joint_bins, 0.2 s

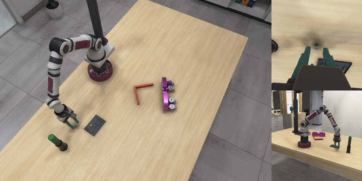R joints 83 44 103 14 40 67, 107 -405 33, 23 0 -97, 0 100 0, 31. Camera 629 -577 1158, -25 43 -87, 86 51 0

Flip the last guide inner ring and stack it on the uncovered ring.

110 128 122 73 130 190 98
